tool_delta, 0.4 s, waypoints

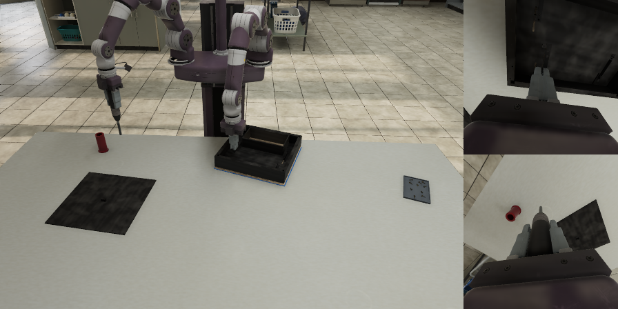R -485 609 1261, -1 100 0, 82 1 -57, 35. L 12 776 1199, 5 100 1, 93 -4 -38, 2. Base. Camera 877, 0 56 83, 100 0 0

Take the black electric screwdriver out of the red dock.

R502512569500500497490 L496493500501499502502 B500500500
